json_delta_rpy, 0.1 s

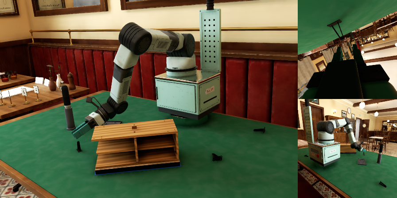R 549 -191 80, 88 -27 -40, 37 91 18, 32. Camera 1178 846 573, -69 -66 -30, -67 74 -8

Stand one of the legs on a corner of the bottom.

{"arm": {"position": {"x": -0.6, "y": 0.1, "z": 0.6}, "rotation": {"roll": 5.2, "pitch": 3.1, "yaw": -2.7}}}
